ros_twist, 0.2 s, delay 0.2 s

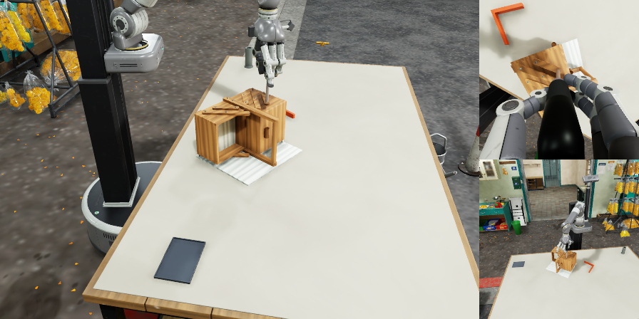R 585 -387 309, -2 -3 -100, 42 -91 2, 17, tips 0 -23 175, 30 16 178, 0 18 177, -30 95 176. Base. Camera 486 -1762 855, 1 84 -55, 100 -1 0

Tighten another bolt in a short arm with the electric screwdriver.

twist: {linear: {x: -0.001, y: 0.000, z: -0.006}, angular: {x: 0.00, y: 0.00, z: 0.00}}
gripper: {position: 0.002}
thumb: {thumb_x: 0.000, thumb_y: 0.000, thumb_z: 0.000}
index: {index_x: 0.000, index_y: 0.000, index_z: 0.000}
middle: {middle_x: 0.000, middle_y: 0.000, middle_z: 0.000}
ring: {ring_x: 0.000, ring_y: 0.000, ring_z: 0.000}
cmd_vel: {linear: {x: 0.000, y: 0.000}, angular: {z: 0.00}}
